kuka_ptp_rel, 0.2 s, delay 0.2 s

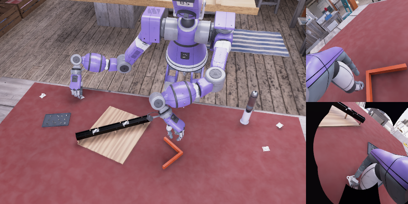R joints 31 30 69 78 44 -96 -69, 290 -612 16, 0 0 -100, 99 13 0, 8, tips 15 30 124, 15 64 125, 7 44 74, -10 41 66. L joints 105 1 -92 64 55 -111 138, 562 21 97, 0 0 -100, -24 -97 0, 9, tips 15 -30 125, 15 -64 126, 7 -44 74, -10 -40 66. Torso joints 407. Base. Camera 1324 77 1082, -70 -15 -70, -21 98 -1

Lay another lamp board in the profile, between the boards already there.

R: GRIP(0.4)
R: SET_thumb({thumb_x 0.1, thumb_y 3.2, thumb_z 0.0})
R: SET_index({index_x 1.4, index_y -3.8, index_z 0.2})
L: GRIP(8.8)
